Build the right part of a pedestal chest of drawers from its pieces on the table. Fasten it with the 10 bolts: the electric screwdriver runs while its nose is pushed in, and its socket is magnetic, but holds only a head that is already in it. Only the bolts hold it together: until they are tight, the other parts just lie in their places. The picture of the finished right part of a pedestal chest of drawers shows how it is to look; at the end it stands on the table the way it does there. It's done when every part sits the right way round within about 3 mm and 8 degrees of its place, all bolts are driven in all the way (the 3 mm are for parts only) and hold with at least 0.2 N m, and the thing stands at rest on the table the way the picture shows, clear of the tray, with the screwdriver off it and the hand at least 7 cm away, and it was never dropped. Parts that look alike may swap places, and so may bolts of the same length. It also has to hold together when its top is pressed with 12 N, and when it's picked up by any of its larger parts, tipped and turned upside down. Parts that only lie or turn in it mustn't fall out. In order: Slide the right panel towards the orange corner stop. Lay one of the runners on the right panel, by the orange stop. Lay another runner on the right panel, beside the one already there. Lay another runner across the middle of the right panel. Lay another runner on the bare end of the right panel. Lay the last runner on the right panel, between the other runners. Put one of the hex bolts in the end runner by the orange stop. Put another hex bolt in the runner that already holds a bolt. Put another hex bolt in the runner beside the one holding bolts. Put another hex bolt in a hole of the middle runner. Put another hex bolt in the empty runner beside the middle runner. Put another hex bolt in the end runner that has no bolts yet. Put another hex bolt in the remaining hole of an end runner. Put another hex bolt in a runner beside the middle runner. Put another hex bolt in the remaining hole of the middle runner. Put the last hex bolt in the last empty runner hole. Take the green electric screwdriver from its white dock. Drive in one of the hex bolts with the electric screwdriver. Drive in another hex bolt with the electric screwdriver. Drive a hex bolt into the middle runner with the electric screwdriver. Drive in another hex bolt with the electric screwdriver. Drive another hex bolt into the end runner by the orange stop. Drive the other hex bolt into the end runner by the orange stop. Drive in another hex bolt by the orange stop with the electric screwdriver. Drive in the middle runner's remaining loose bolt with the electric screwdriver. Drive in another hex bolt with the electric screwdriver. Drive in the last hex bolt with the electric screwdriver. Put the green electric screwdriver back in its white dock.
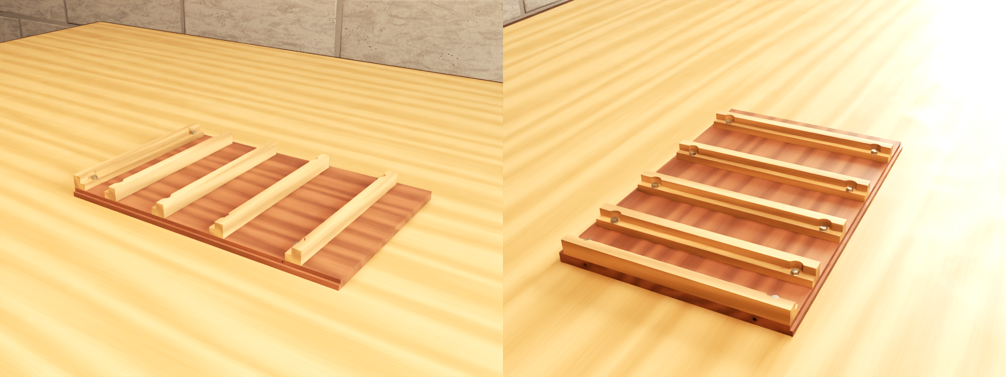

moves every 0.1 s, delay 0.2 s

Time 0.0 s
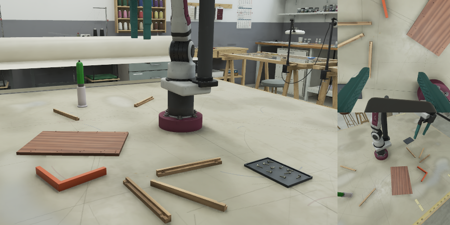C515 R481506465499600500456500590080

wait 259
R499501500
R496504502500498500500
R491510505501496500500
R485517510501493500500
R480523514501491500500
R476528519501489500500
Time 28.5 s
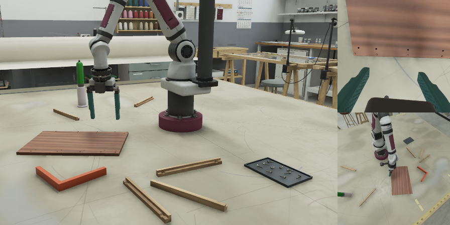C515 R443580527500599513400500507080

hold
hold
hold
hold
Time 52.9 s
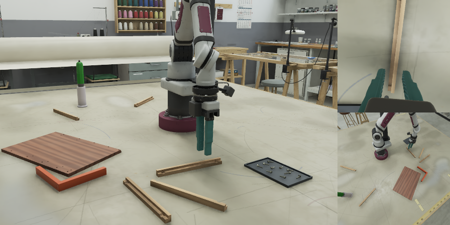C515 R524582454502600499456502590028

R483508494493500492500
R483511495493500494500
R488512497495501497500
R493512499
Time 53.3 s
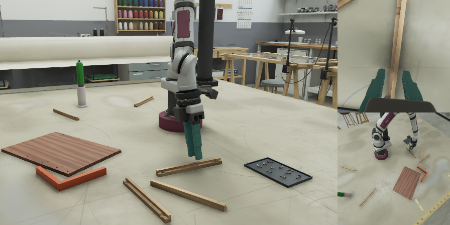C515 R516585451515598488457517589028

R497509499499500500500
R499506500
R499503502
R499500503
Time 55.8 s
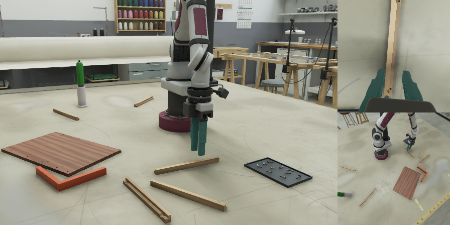C515 R520583458499600499457500590028

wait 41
R500501500
R500503498
R499505496
R499508496
R500510497
R500512498
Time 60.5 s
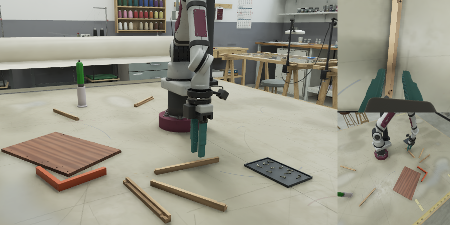C515 R520585457500600500457500590028

R500512499
R500509500
R500505500
hold
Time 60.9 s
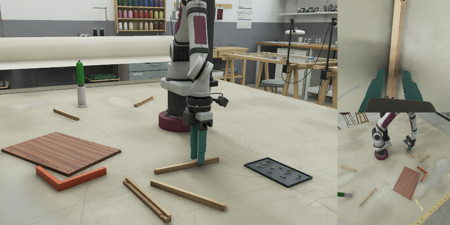C515 R520590456500600500457500590028

hold
R500500500500500500472
hold
hold
hold
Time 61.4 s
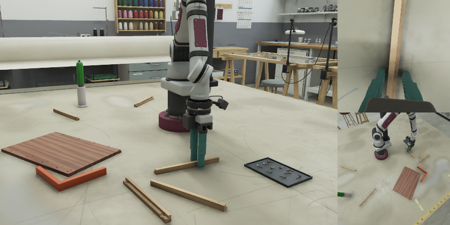C515 R520591456500600499457500590028

hold
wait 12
R500498500
R499494499
R498489499
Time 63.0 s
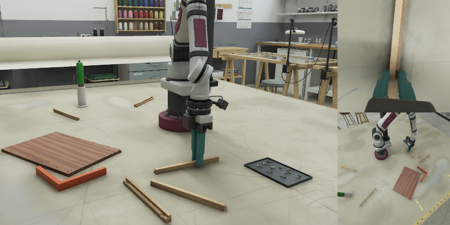C515 R520591456500600499457500590014

R496483500
R490480500500498500500
R482482501501495500500
R471486504501493500500
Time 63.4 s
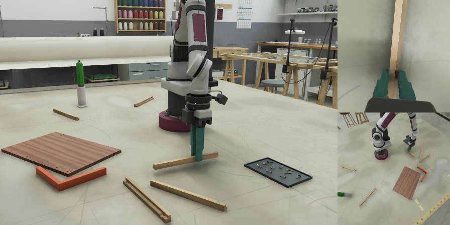C515 R519586456500600499457501590014

R460491506500491501500
R454496507500489501500
R451500508501489501500
R449501508501489501500
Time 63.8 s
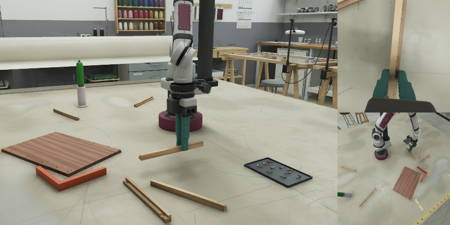C515 R504580458501600499446501584014

R449500507500488502500
R450500507500488502500
R449501508500489502500
R449501509500489502500
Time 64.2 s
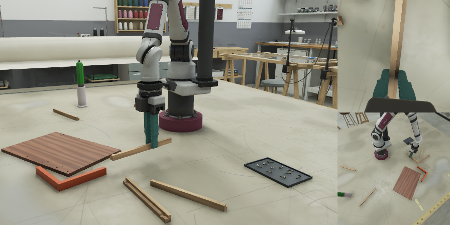C515 R485580461501600499434501575014

R451499509500489501500
R457502508501490501500
R466508505501492502500
R476512502500494502500
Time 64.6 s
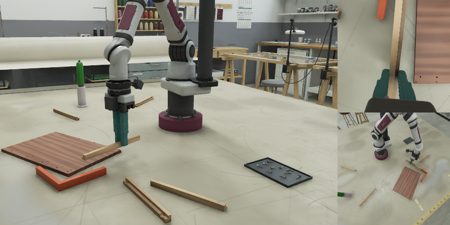C515 R464579464501600499422501563014

R487514500
R495513500500499501500
R498509500
R499505499
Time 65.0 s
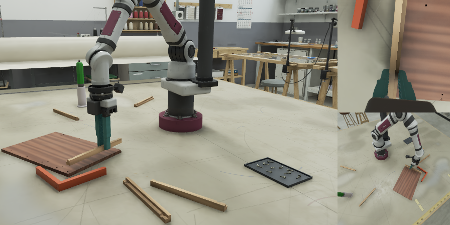C515 R453584465500600500417500556014

hold
hold
hold
hold
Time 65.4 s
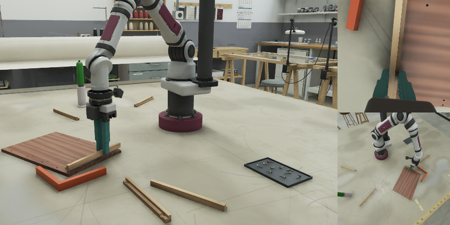C515 R452587465499600500417499555014

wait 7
R500501501
R501502501
R501504501
R501505501
R500504500
R499503500
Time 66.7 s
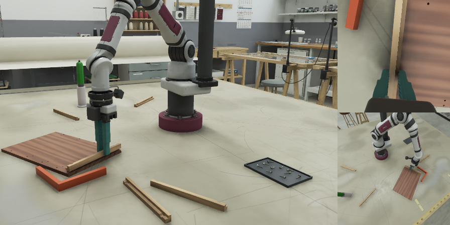C515 R453588466499600500417499555014

R500503500
hold
hold
hold
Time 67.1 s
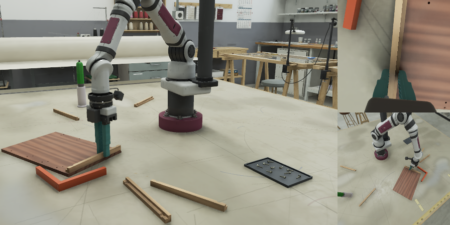C515 R452589466499600500417499555014

R501502500500500499500
hold
hold
hold
hold
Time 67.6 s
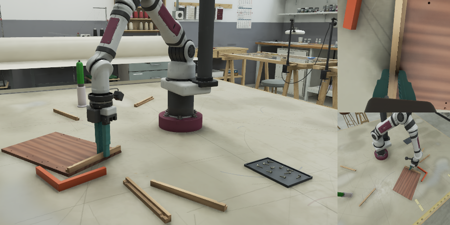C515 R452589466499600500417499555014

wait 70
R501502500500500500514
hold
hold
R500500500
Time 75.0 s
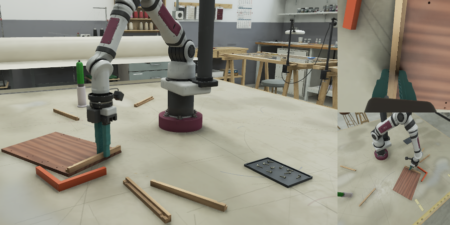C515 R453589466499600500417499555023

R500499500
R499495500
R500491499
R501485497500498500500
R504482495500496500500
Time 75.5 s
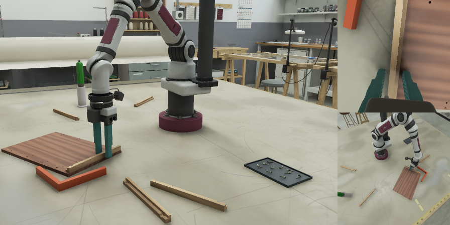C515 R452588466499600500417499555028

R510482489500490500500
R517485483500484499500
R524491476500477499500
R530496471500471500500
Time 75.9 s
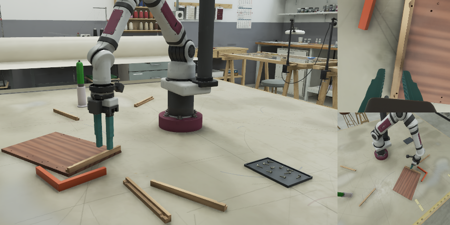C515 R455581463499600500413499549028

R534498468500468500500
R535498466500467499500
R535498466499467499500
R535498465499467499500
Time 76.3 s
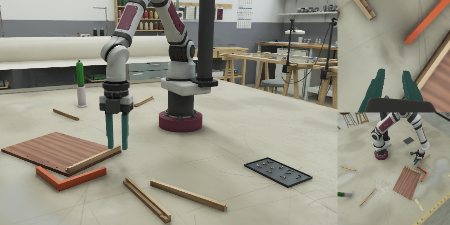C515 R467578451499600500400499510028

R535499465499467499500
R536500465499467499500
R535501466499467499500
R532502468499469499500
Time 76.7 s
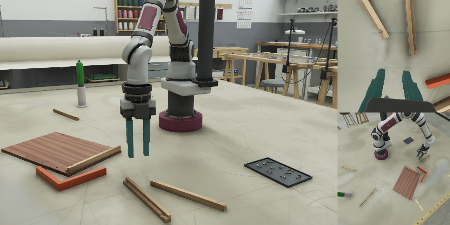C515 R483577436499600500408499461028

R527504473499475499500
R521506480499482499500
R513507488499489500500
R506506493499495500500
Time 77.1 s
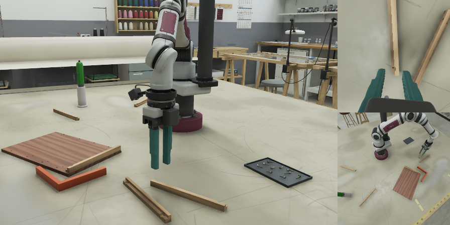C515 R496578423499600501434500425028

hold
hold
hold
hold
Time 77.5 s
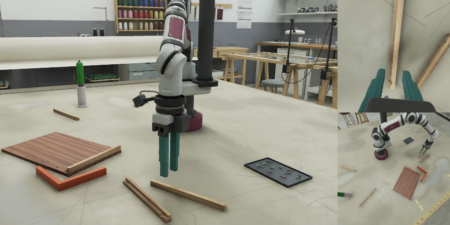C515 R500580420499600500442499418028

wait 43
R501501500
R502503499
R504505497500499500500
R506509497
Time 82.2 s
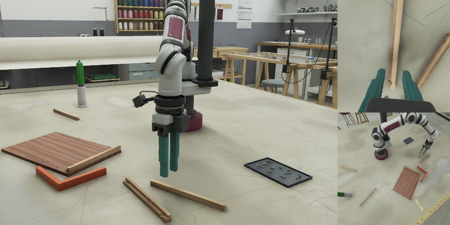C515 R500581420499600500442499418028

R508512497
R506514497
R504515498
R502513499
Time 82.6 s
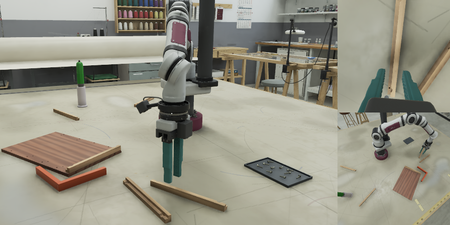C515 R503585418499600500443500418028

R501511499
R500507499
R500504499
hold
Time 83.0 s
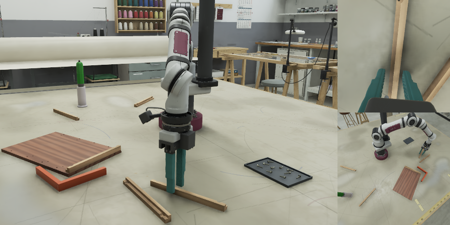C515 R504590418499600500443500418028

hold
R500500500500500500472
hold
hold
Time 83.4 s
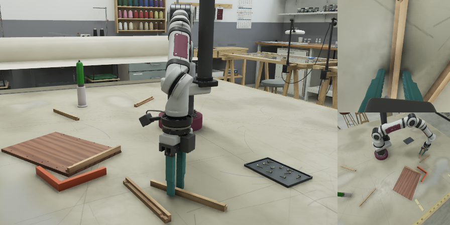C515 R504591418499600500443499418028

hold
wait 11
R500499500
R500496500
R500491500
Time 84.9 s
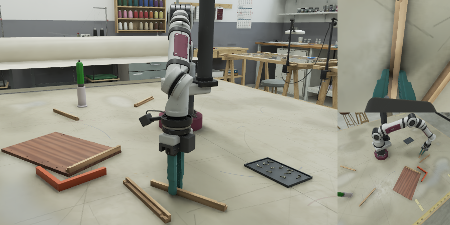C515 R504591418499600500443499418014

R498486502500501500500
R496481504500503500500
R489480510500508500500
R480482517501514500500
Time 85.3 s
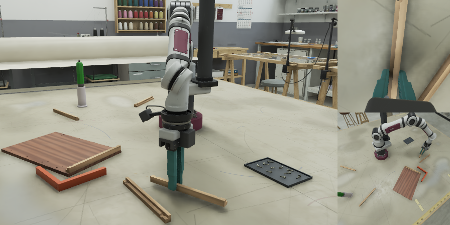C515 R504587418499600499442499418014

R473488526501520500500
R467494532501525500500
R462498534501528500500
R459499534501528500500
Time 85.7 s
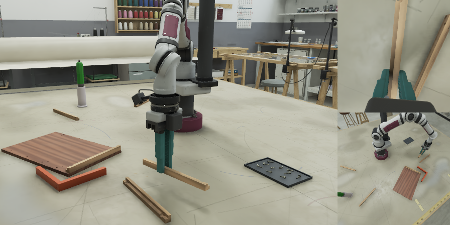C515 R494580427500600499424499435014

R461498535501528500500
R462497536502529500500
R462499535502529501500
R461500533501528501500
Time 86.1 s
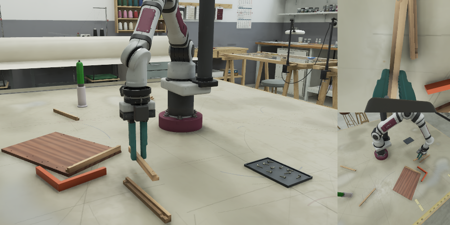C515 R479579440500600498406500467014

R460500532501528500500
R460499532502529500500
R461500533502528501500
R462503533501527501500
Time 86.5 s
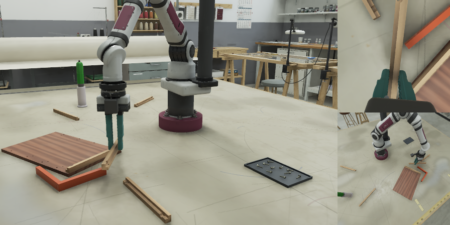C515 R460578456501600499401501515014

R469507527501522501500
R477510521501517501500
R487513514501511501500
R494515507
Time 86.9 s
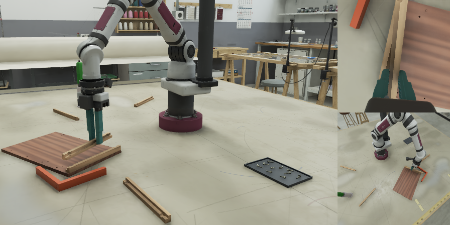C515 R446580467501600500411501546014

R498512503500502500500
R499508501
hold
hold
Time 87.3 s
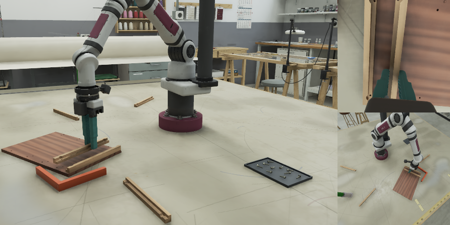C515 R442586471500600500417500555014

R500500500
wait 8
R501501501
R501502501
R500503501
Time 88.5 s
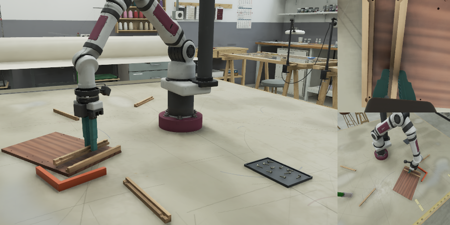C515 R442586471500600500417500555014

R500505501
R501505500
R501504500
hold
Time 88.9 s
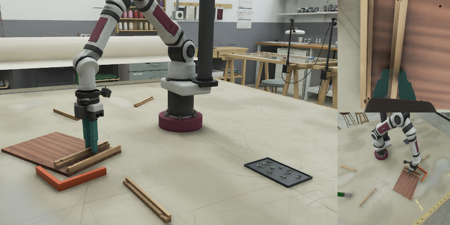C515 R443588472500600500417500555014

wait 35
R500501500500500500514
hold
hold
R500500500
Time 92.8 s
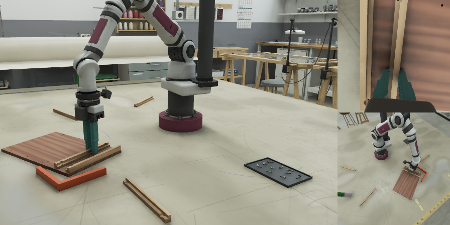C515 R443589471500600500417500555016

R500499500
R500496500
R501492500
R501486500500499500500
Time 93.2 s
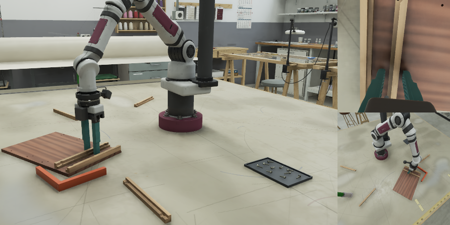C515 R443589472500600500417500555028

R502482497500497500500
R507481490500493500500
R512484482500489500500
R519491473500483500500
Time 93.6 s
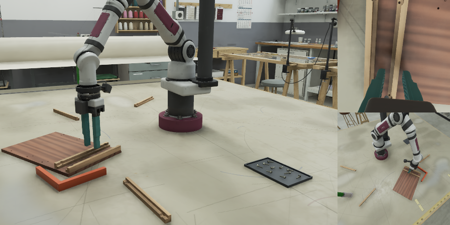C515 R444582470500600500415500552028

R524497465500479500500
R526500461500477500500
R527501461499476499500
R528501461499475499500
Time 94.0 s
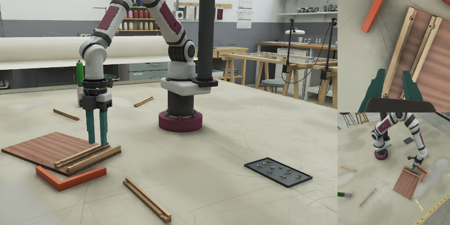C515 R451579460499600501405499532028

R528500460499475499500
R527500459499475499500
R526499459499475500500
R527499459499475500500
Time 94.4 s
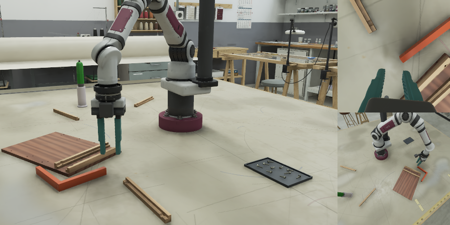C515 R465579441500600501400500491028

R528500460499477499500
R525503468498481499500
R519506478498486500500
R511506486499491500500
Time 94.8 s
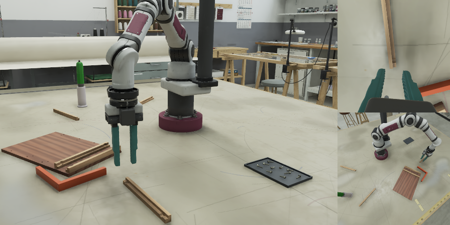C515 R477578424499600501410500457028

R504505492499496499500
R501503496
hold
hold
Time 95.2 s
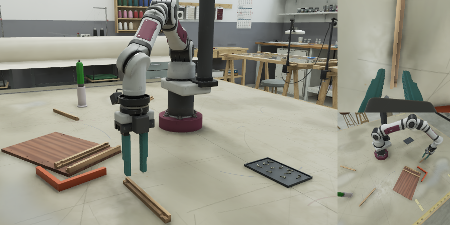C515 R481580419500600500415500447028

R500500500
hold
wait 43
R502501498499499502500
R505502494498499503500
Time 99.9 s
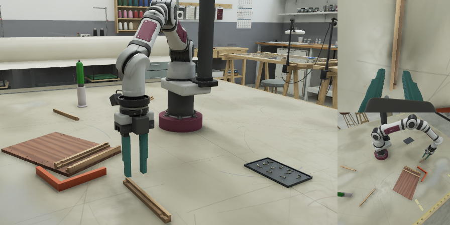C515 R481581418500600500415500447028

R507504489497500505500
R509507484496500508500
R510510483495500509500
R511513485495500507500
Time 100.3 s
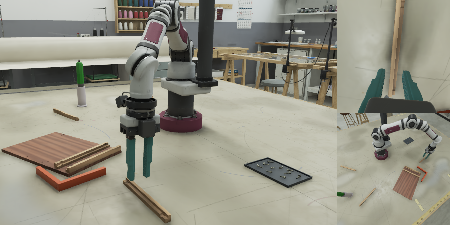C515 R483582415494600496416493447028

R508514489496499505500
R505512493497499503500
R502509497
R500507500
